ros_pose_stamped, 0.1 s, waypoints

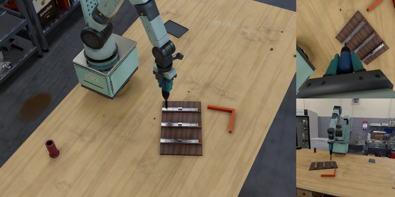R 344 -32 196, 0 1 -100, 98 -17 0, 36. Camera 917 -1001 1465, -37 53 -77, 86 51 -6
pose: {position: {x: 0.3438, y: -0.0316, z: 0.1956}, orientation: {x: -0.766, y: -0.643, z: -0.003, w: 0.002}}
gripper: {position: 0.0359}

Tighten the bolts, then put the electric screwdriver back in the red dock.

pose: {position: {x: 0.3444, y: -0.0291, z: 0.1956}, orientation: {x: -0.764, y: -0.645, z: -0.003, w: -0.002}}
gripper: {position: 0.0259}
